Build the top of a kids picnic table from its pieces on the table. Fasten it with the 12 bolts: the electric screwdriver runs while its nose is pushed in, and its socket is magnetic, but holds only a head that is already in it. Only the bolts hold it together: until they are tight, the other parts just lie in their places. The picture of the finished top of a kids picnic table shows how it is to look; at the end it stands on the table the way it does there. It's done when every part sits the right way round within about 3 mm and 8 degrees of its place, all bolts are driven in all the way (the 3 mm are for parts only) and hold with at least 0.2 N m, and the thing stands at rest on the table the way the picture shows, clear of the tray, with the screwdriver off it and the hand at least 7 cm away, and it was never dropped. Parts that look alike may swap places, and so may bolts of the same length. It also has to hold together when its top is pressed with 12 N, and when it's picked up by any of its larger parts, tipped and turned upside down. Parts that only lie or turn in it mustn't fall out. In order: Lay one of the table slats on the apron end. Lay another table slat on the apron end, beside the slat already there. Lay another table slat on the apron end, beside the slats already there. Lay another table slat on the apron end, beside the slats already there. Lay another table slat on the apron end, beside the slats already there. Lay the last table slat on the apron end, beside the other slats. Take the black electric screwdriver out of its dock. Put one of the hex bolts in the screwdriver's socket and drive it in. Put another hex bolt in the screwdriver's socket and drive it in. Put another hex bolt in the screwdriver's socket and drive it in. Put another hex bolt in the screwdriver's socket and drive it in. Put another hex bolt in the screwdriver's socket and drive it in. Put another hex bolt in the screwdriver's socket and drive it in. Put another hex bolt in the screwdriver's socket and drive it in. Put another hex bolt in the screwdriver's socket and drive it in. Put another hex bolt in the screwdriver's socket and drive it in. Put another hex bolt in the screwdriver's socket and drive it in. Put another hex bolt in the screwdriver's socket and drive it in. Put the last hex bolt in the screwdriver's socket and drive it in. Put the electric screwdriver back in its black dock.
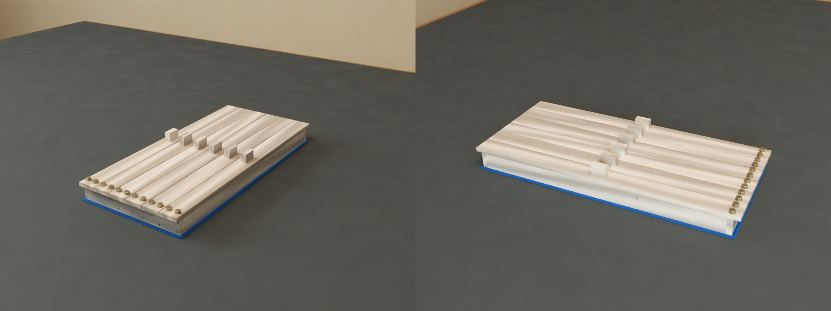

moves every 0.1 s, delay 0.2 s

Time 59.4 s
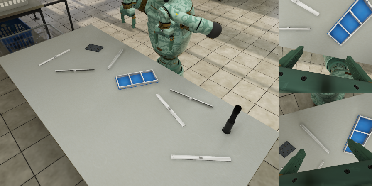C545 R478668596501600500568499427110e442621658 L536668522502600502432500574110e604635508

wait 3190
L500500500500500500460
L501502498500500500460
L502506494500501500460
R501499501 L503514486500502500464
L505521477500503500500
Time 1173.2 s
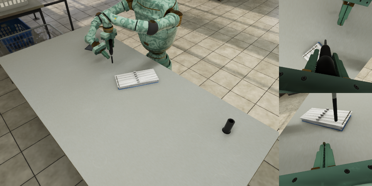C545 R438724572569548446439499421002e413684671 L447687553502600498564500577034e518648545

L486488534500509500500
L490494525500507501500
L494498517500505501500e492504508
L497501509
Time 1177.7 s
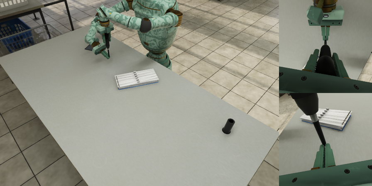C545 R438724572569548446439499421002e413684671 L439687572501600497578500563034e508649555

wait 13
R501499500500500500515
R501499500500500500507
hold
hold
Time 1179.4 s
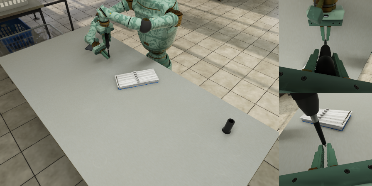C545 R439724572569548446439500421008e413684671 L439687572501600497578501563034e508649555

R500499501 L501498501
R498498503 L501496501
R496497505500500501500 L502495499
R492495508501500502500 L504495495
R489494511503500505522 L507497487
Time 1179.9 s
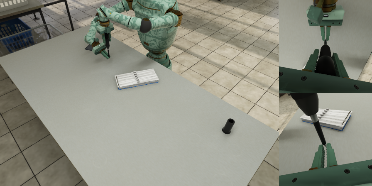C545 R438724572569548446439500421008e413684672 L439687572501600497578501563034e508648555

R484494516507500509500 L511501476
R481494520511500514500 L515506466
R478496524514500519500 L517510460
R477497526517500522500 L518512458
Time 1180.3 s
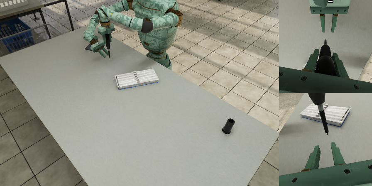C545 R433722577565556449439499421030e411679675 L442687567501600497578501563034e511649552

R476497528518500524500 L519514458
R475497529519500525500 L519515459
R476496529519499525500 L515516465
R476495527518499524500 L510515473
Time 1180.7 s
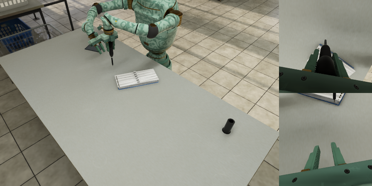C545 R422721590540586467439498421030e408660678 L450693546501600498578501563034e522655542

R479495524516500521500 L506513485
R483495520514500517500 L503510494
R489496515510500513500 L502506499
R493498509506500508500 L501503501
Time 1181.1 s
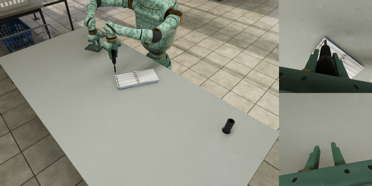C545 R412719600510599490440498420030e409648675 L454700536501600497578501563034e525660540

R497499504
L501499501
hold
hold
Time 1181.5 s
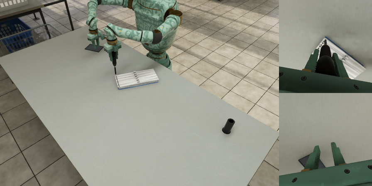C545 R409718604500600498440499420030e410646674 L454702536501600497578501563034e525661540

hold
hold
hold
hold
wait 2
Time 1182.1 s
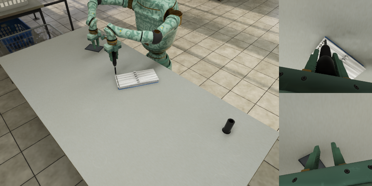C545 R409718604501600498440499420030e410646674 L454702536501600497578501563034e525661540

hold
hold
hold
hold
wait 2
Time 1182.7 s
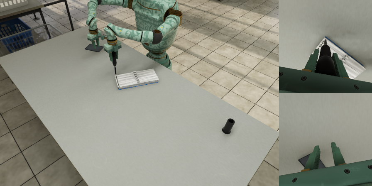C545 R409718604501600498440499420030e410646674 L454702536501600497578501563034e525661540

hold
hold
hold
hold
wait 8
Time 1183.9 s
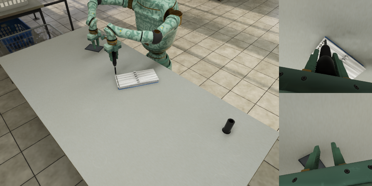C545 R409718604501600498440499420030e410646674 L454702536501600497578501563034e525661540

hold
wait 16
L500499501
L500500501
L501501501
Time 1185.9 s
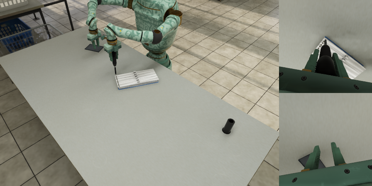C545 R409718604501600498440499420030e410646674 L454702536501600497578501563034e525661540

L501501500
L501500500
L500500501
hold
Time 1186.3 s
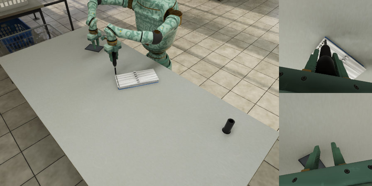C545 R409718604501600498440499420030e410646674 L454703536501600497578501563034e525662540

L501500501
hold
hold
hold
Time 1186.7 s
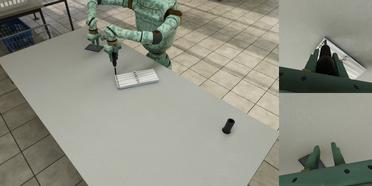C545 R409718604501600498440499420030e410646674 L454704536501600497578501563034e525662540

hold
hold
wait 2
L501499500
L500500500
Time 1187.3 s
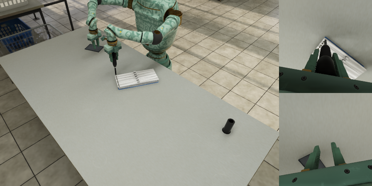C545 R409718604501600498440499420030e410646674 L454704536501600497578501563034e525662539

L500501501
L500501501
L501501501
L501501501
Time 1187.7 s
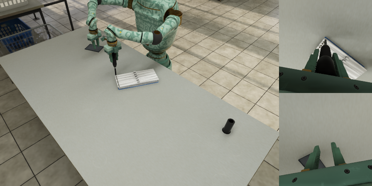C545 R409718604501600498440499420030e410646674 L454705536501600497578501563034e525662540

L500501500
L500502501
L500503501
L501504501
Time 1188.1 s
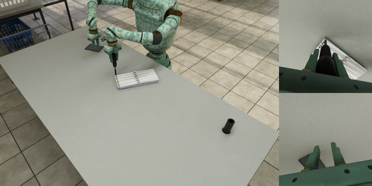C545 R409718604501600498440499420030e410646674 L454705536502600497578501563034e525663540

L501505500
hold
L500504501
hold
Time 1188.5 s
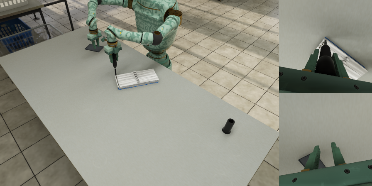C545 R409718604501600498440499420030e410646674 L454706536501600497578501563034e525663540

L500503500
hold
L500504500
hold
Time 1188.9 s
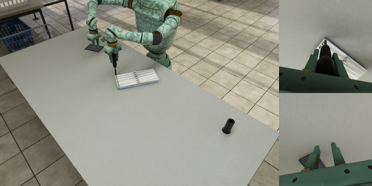C545 R409718604501600498440499420030e410646674 L454706536501600497578501563034e525664540

hold
hold
hold
hold
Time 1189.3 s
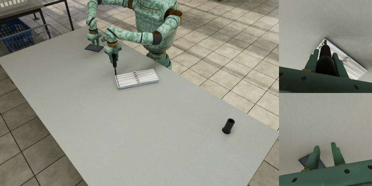C545 R409718604501600498440499420030e410646674 L454706536502600497578501563034e525664540

hold
L501504501
hold
hold
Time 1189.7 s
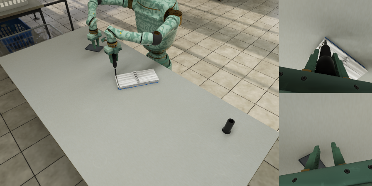C545 R409718604501600498440499420030e410646674 L454706536501600497578501563034e525664540

L500503500
L500504500
hold
hold
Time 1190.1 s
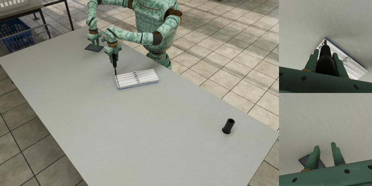C545 R409718604501600498440499420030e410646674 L454707536501600497578501563034e525664540

hold
hold
L500504500
hold
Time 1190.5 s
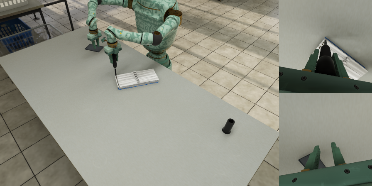C545 R409718604501600498440499420030e410646674 L454707536501600497578501563034e525664540

hold
hold
hold
hold
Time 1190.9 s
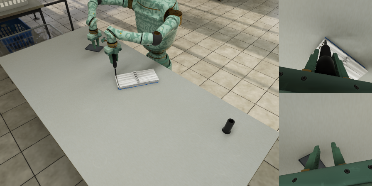C545 R409718604501600498440499420030e410646674 L454707536502600497578501563034e525664540

hold
hold
hold
hold
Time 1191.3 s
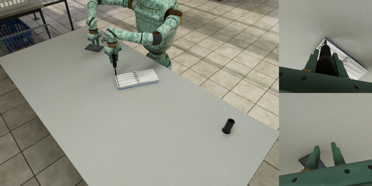C545 R409718604501600498440499420030e410646674 L454707536502600497578501563034e525664540

hold
hold
hold
hold
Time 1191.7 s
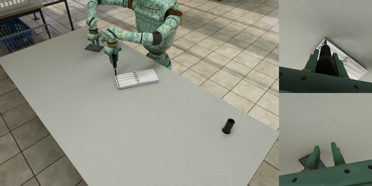C545 R409718604501600498440499420030e410646674 L454707536502600497578501563034e525664540

hold
hold
hold
hold
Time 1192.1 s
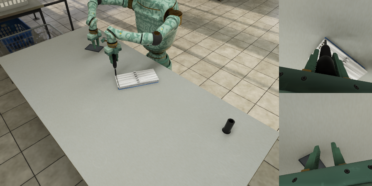C545 R409718604501600498440499420030e410646674 L454707536502600497577501564034e525664540

hold
hold
hold
hold
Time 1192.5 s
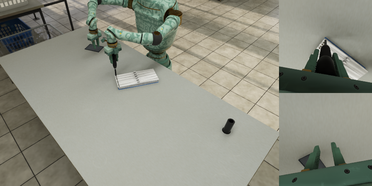C545 R409718604501600498440499420030e410646674 L454707536502600497578501563034e525664540

hold
hold
hold
L500501500500499501500
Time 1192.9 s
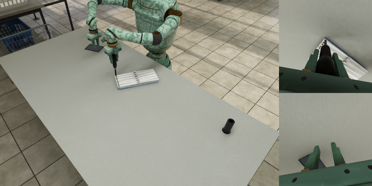C545 R409718604501600498440499420030e410646674 L454707536502600497578501563034e525664540

L500499500500497501500
L500497500500496500500
L500497500500496500500
L500496501
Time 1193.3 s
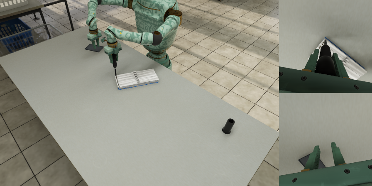C545 R409718604501600498440499420030e410646674 L454706536502600497575500566034e525663540

L501495501
L501493501
L501492500
L501490500
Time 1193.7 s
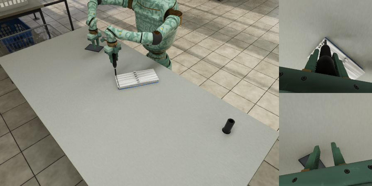C545 R409718604501600498440499420030e410646674 L454705536502600497574501567034e525662540

L501488500
L501485501
L501484501
L500489501
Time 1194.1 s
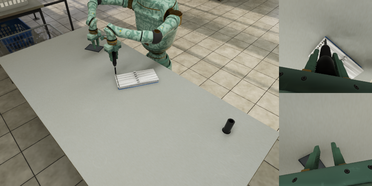C545 R409718604501600498440499420030e410646674 L454701536502600497574501567034e525660540

hold
hold
hold
hold
hold
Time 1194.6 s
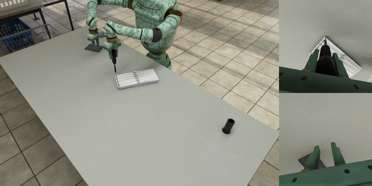C545 R409718604501600498440499420030e410646674 L454698536502600497574501567034e525658540

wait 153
L502498498500499500500
L503499494500497500500
L505499487500493500500
L507500479500488500500
L509500470500484500500
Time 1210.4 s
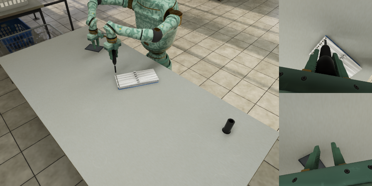C545 R409718604501600498440499420030e410646674 L454698535502600497573500569034e525658540

L511500462500480500500
L512501461499479500500
L511502464499480501500
L508503471499484501500
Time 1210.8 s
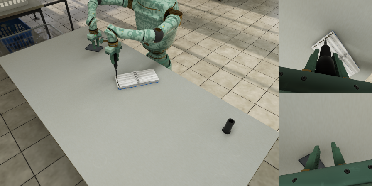C545 R409718604501600498440499420030e410646674 L458699521503600499552500585034e527657538

L506503479499489500500
L503503488499493500500
L502502495
hold
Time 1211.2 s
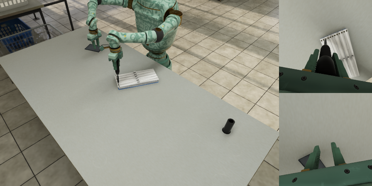C545 R409718603501600498440499420030e410646674 L461701510503600499534500594034e526657539

hold
hold
hold
hold
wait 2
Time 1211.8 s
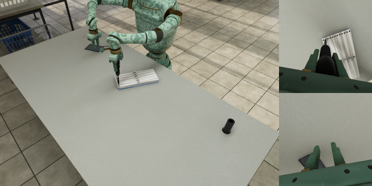C545 R409718604501600498440499420030e410646674 L461702508502600498531501595034e526658539

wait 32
L500499501
L500502501
L500504501
L500504501
L500503501
L500503501
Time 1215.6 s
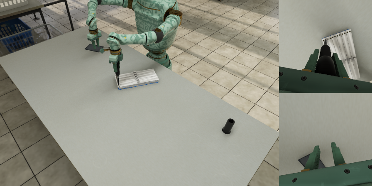C545 R409718604501600498440499420030e410646674 L461704509503600498531501595034e526659539

L500502501
L501501501
L501500501
L501500500
